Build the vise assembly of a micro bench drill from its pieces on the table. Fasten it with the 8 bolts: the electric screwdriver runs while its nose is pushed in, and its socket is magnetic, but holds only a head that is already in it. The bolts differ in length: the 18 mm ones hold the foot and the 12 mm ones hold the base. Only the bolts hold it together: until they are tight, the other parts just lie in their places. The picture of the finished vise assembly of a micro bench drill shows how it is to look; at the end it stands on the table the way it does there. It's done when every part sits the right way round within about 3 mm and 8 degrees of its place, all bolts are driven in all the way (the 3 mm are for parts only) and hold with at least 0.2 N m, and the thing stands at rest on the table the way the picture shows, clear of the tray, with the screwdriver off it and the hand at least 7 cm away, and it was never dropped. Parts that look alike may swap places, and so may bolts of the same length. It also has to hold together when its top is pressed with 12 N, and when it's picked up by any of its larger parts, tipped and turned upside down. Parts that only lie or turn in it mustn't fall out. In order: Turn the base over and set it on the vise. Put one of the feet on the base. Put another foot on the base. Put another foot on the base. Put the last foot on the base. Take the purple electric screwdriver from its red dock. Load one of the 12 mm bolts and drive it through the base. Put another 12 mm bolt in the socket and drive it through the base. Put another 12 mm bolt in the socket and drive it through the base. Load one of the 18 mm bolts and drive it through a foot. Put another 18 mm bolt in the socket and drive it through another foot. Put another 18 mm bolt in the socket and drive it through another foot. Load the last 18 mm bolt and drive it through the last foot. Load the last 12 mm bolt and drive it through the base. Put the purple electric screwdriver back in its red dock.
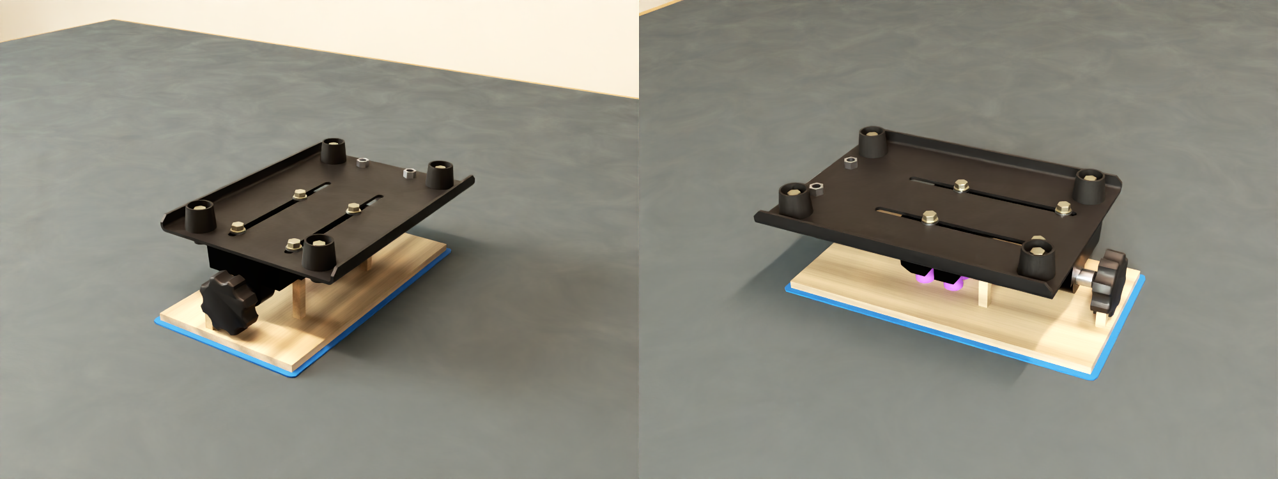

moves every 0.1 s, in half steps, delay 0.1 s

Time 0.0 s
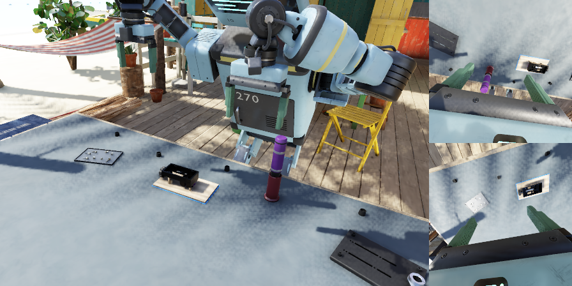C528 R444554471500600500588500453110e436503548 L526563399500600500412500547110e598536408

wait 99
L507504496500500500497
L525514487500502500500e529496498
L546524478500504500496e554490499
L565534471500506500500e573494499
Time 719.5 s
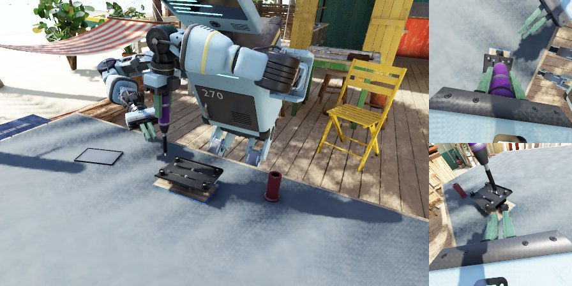C528 R450614470548539422413510452010e383582578 L466582446494600503547500588033e544542429

R437492509543516494500 L509526473e518512491
R446492508537514495500 L504526491
R457492506528512496500 L499518498
R467494504521510499500 L500508500
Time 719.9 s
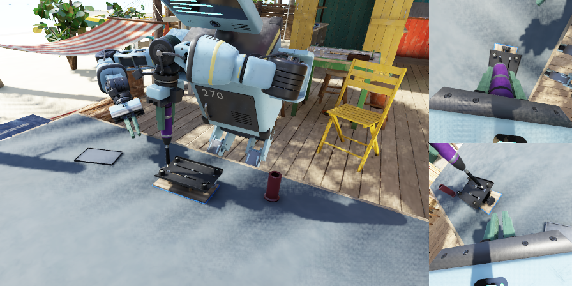C528 R436612472542560432409527468010e382573579 L469588440494600503547501588033e547545427

R481498503513508499500
R491500501
hold
hold
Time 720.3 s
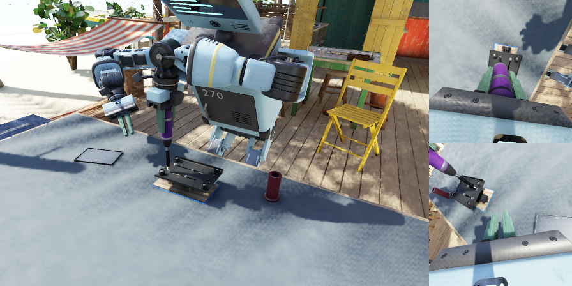C528 R431611472539567437408531476010e382572579 L469590440494600502547501588033e547546427

hold
hold
hold
hold
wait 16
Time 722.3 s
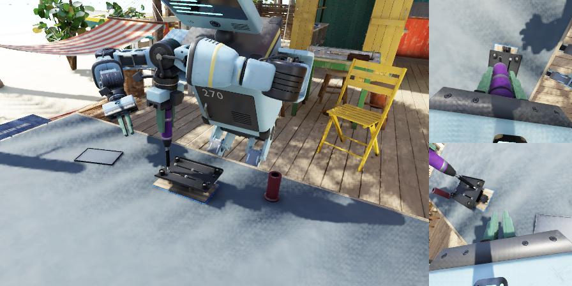C528 R431611472539567437408531476010e382572579 L469590440494600502547500588033e547546427

hold
hold
hold
hold
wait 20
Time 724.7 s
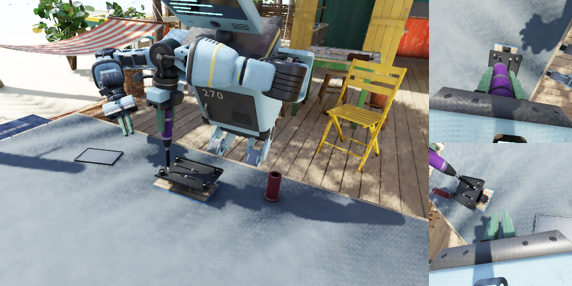C528 R431611472539567437408531476010e382572579 L469590440494600502547500588033e547546427

hold
hold
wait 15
L499500503
L499504503
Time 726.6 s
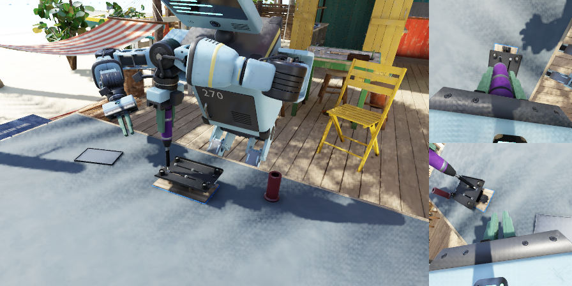C528 R431611472539567437408531476010e382572579 L469590440494600502547501588033e547546427

L498506501
L500504500
L500504500
L500504500
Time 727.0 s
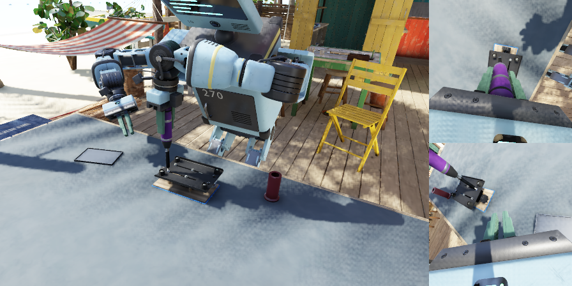C528 R431611472539567437408531476010e382572579 L468591440494600502547500588033e547547427

L500504500
L500504500
L500504500501500502500
L500502500
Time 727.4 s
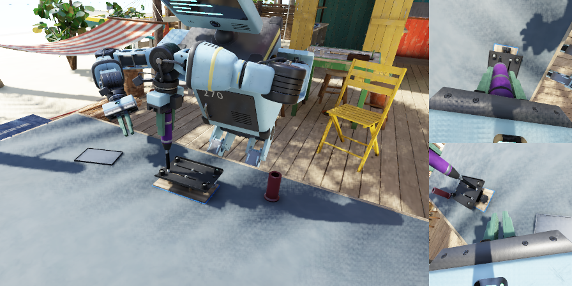C528 R431611472539567437408531476010e382572579 L468593440494600503547500588033e547548427

L500502500
L500504500
hold
hold
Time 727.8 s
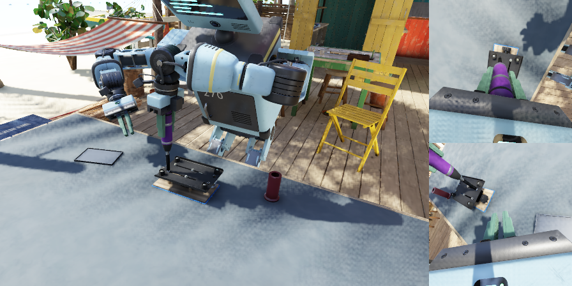C528 R431611472539567437408531476010e382572579 L469594440494600503547500588033e547548426

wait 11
L498502501
L498504501
L498508501
R500500500 L498510501
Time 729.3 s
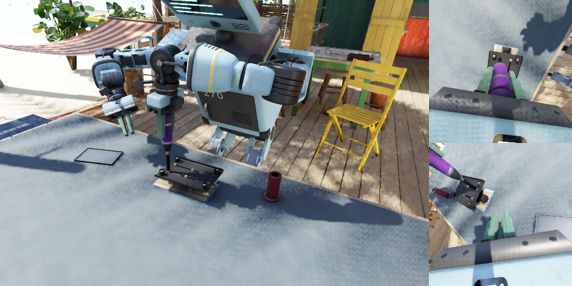C528 R431611472539567437408531476010e382572579 L469594440494600502547500588033e547548427

hold
L498508501
hold
L498510501
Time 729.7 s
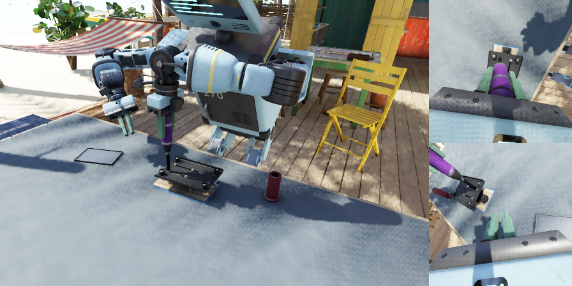C528 R431611472539567437408531476010e382572579 L469594440495600502547501588033e547549427

hold
hold
L497510499
hold
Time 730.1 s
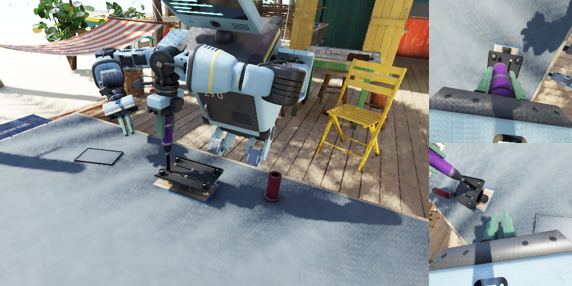C528 R431611472539567437408531476010e382572579 L469594440495600502547501588033e547549427

hold
L498510501
hold
L498510501
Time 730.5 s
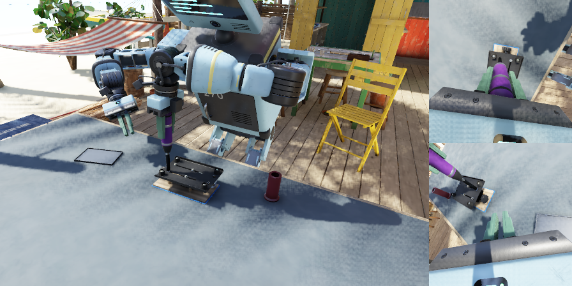C528 R431611472539567437408531476010e382572579 L468595440495600502547501588033e547549427

hold
L498512501
hold
hold
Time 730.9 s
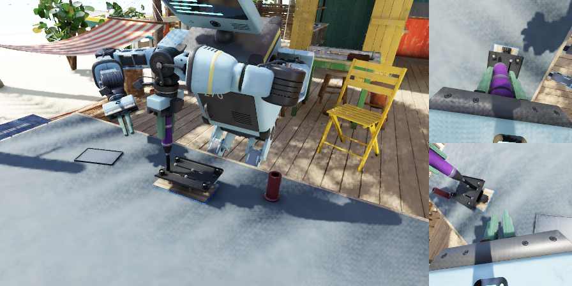C528 R431611472539567437408531476010e382572579 L468595440495600502547501588033e547549427

hold
hold
hold
L497512499
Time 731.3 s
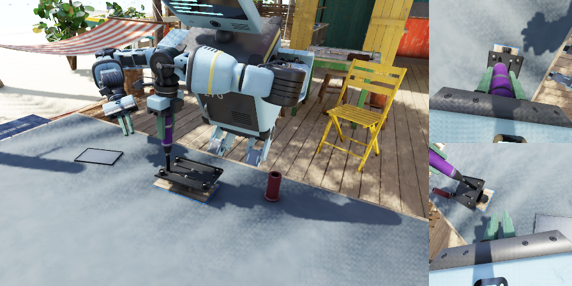C528 R431611472539567437408531476010e382572579 L468595440495600502547501588033e547549427

hold
hold
hold
hold
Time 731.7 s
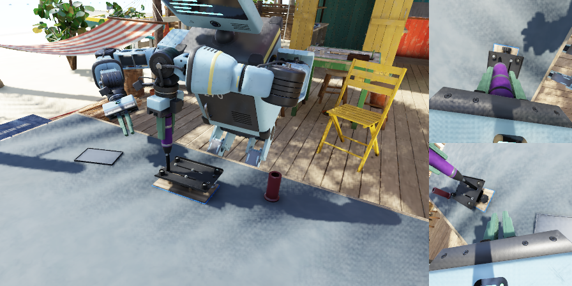C528 R431611472539567437408531476010e382572579 L468595440495600502547500588033e547550427

hold
L498510501
L498512501
hold
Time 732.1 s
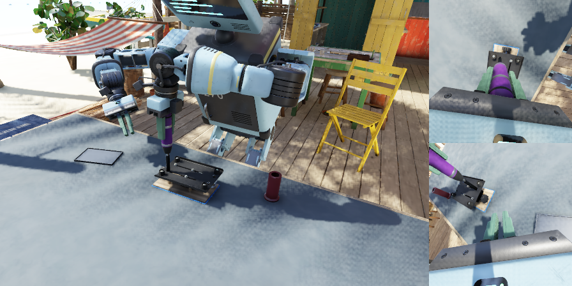C528 R431611472539567437408531476010e382572579 L468596440495600502547501588033e547550426

hold
hold
hold
hold
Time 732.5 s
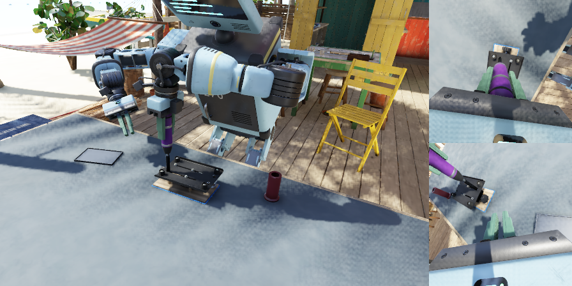C528 R431611472539567437408531476010e382572579 L468596440495600502547500588033e547550426

hold
Le464664506
hold
hold
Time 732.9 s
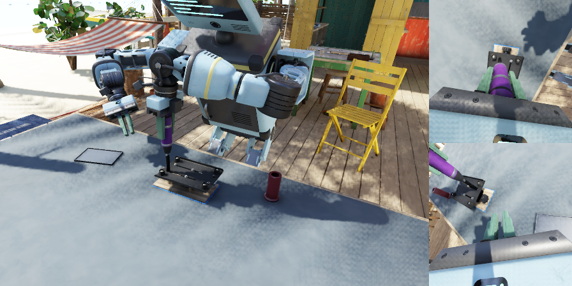C528 R431612472539567437408531476010e382572579 L468596441496600500549502587033e545557426

hold
hold
hold
hold
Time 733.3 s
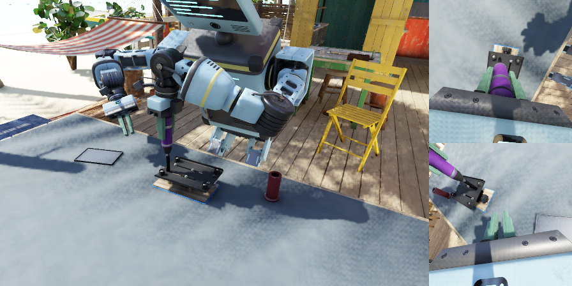C528 R431611472539567437408531476010e382573579 L468596440494600502547501588033e542569427

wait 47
L498502501
L498476501e505466497
L503450501e513432494
L518428498e524418492
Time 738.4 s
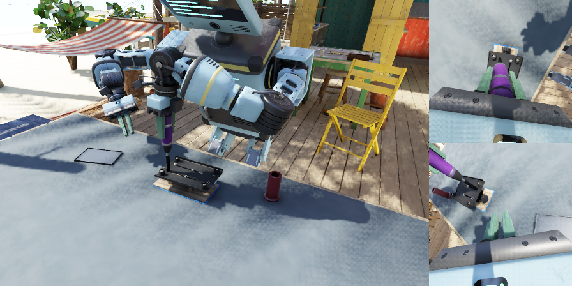C528 R431611472539567437408531476010e382573579 L468594440495600503547500588033e542566427

L539430494e541420491
L568452488e576430485
Re500498500 L592476485e601446484
L601490484
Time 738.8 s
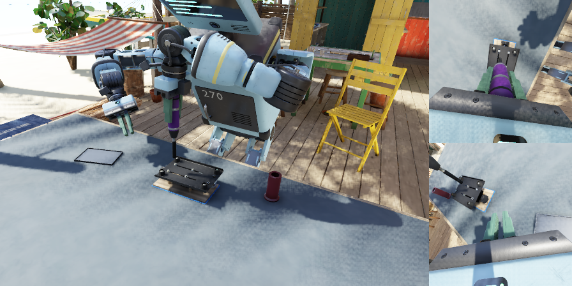C528 R431611472539567436408531476010e382571579 L477581439494600503547501588033e552550425

L602492485502500499500e597500489
L599484485
L602492485502500499500
L604494484e600504508
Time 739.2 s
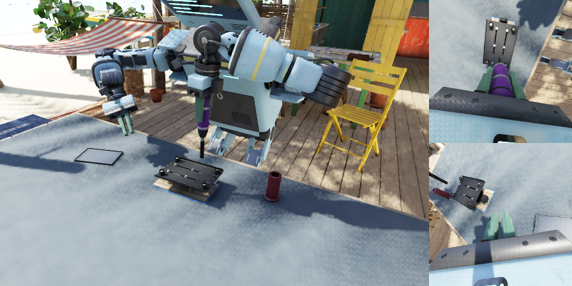C528 R431611472539567436408531476010e382572579 L499578436493600503547501588033e575547422

L604490484e607486520
L603488487
L601488488
L601490484
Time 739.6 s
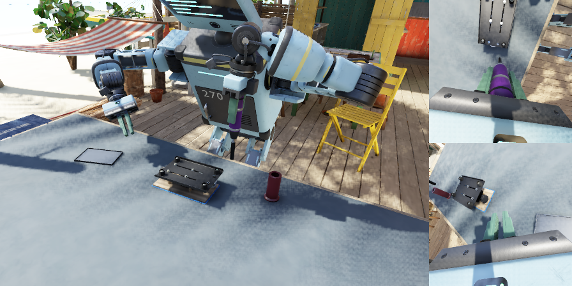C528 R431611472539567437408531476010e382572579 L521577433493600503547500588033e598547426

L603490483502500499500e592512541
L604494484
L591508487
L554544492500500500500
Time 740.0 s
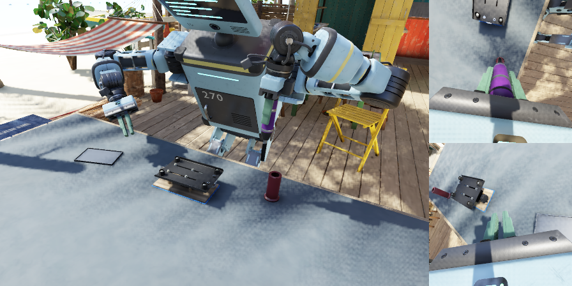C528 R431612472539567437408531476010e382573579 L544576429493600504547499588033e618551434

R500502500 L521578496
L506584498e524524516
L502574499
L500562500
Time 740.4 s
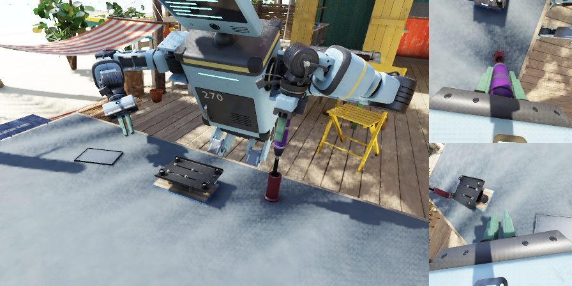C528 R431611472539567437408531476010e382573579 L551590428493600505547499588032e628557440

L500552500
L500538500
L500526500
L500512500
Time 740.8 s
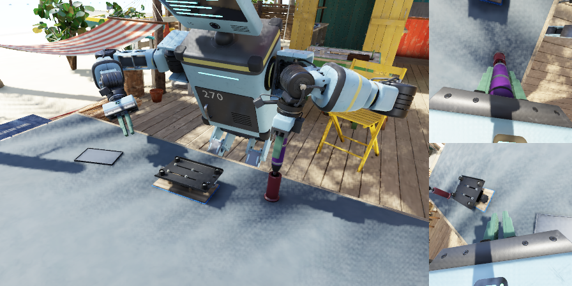C528 R431611472539567437408531476010e382573579 L551602428493600504547499588033e629561441

hold
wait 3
L500500500
L500502500
L502504499
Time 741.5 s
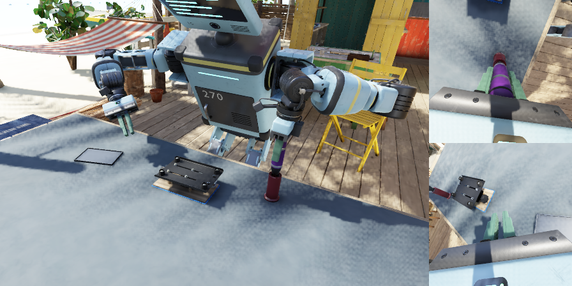C528 R431611472539567437408531476010e382573579 L551604428493600504547500588033e630561442

L502506499
L500506500
L500506500
L500506500
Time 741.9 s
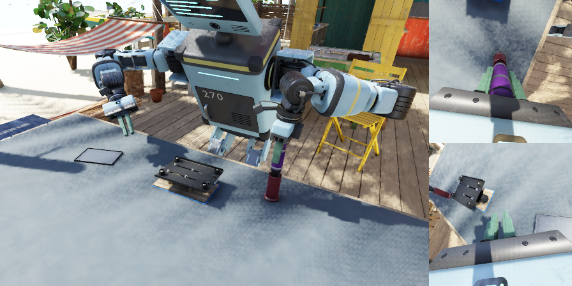C528 R431611472539567437408531476010e382573579 L551605428493600504547499588033e630562442

L500508500
L500508500
L500506500
L500498500
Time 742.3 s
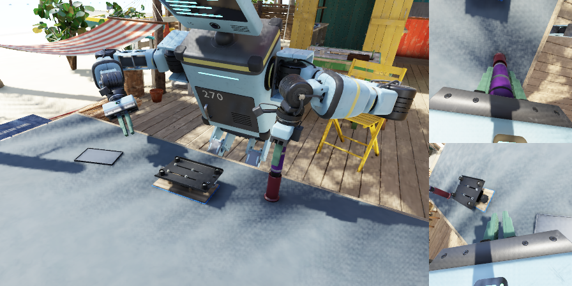C528 R431611472539567437408531476010e382573579 L552607428493600504547499588033e630562442

hold
hold
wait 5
L498500501500500500521
hold
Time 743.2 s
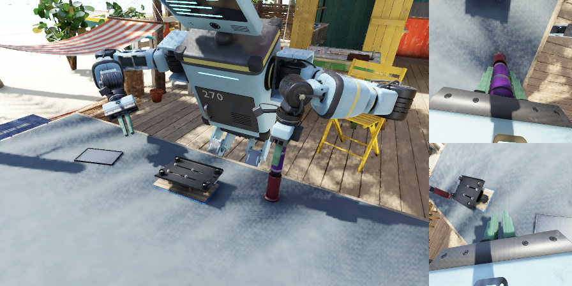C528 R431611472539567437408531476010e382573579 L552607428493600504547499588033e630562442

hold
hold
hold
hold
L500490500
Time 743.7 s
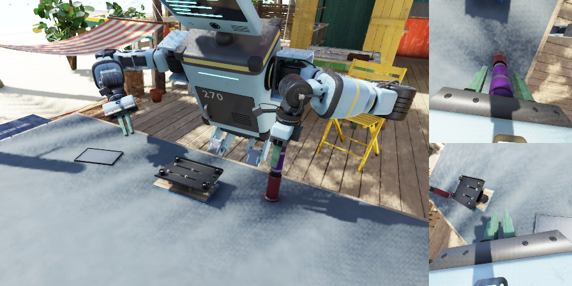C528 R431611472539567437408531476010e382573579 L551607428493600504547499588054e630562442

L501470502
L500448500
L500432500
L499428498
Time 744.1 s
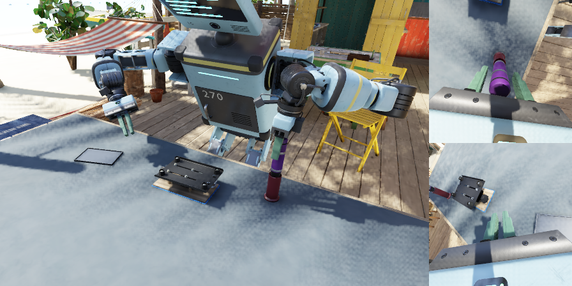C528 R431611472539567437408531476010e382573579 L551599428493600504547500588054e629561441

L499436498
L500448500
L500460500
L500474500
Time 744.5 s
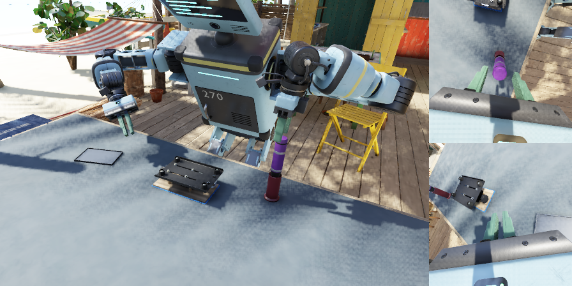C528 R431611472539567437408531476010e382573579 L551585428493600504547500588054e627557439

hold
L500498500
hold
hold
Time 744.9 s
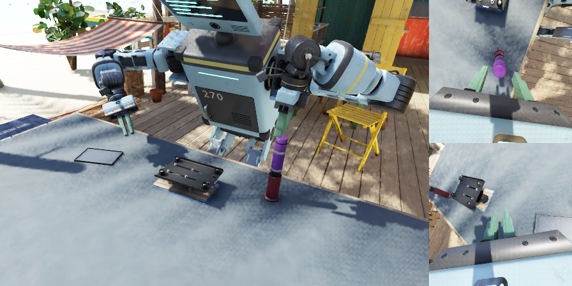C528 R431611472539567437408531476010e382573579 L551583428493600504547499588054e626556439

hold
hold
hold
hold
